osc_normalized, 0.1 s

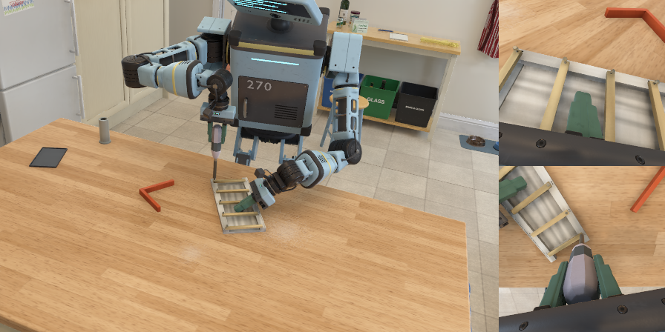R 382 -155 955, -5 -1 -100, 1 -100 1, 33. L 522 -45 779, 27 -74 -61, -94 -34 0, 0. Base. Camera 1815 101 1665, -87 -8 -48, -14 99 8

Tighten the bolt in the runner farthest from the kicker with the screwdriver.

[0.011, -0.002, -0.002, 0.003, 0.008, -0.001, 0.99, 0.000, 0.000, 0.000, 0.000, 0.000, 0.000, 1.00, 0.000, 0.000, 0.000]
